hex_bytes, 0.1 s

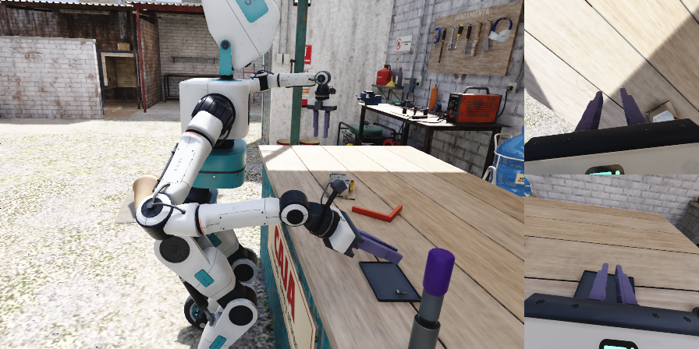R 308 403 681, 90 44 6, 5 2 -100, 16. L 286 313 1594, 5 100 2, 82 -3 -57, 39. Base. Camera 479, 1 31 95, 100 -3 0

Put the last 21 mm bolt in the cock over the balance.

77A8DE82F7D37E87F4DF1800800800800800800B23800800800
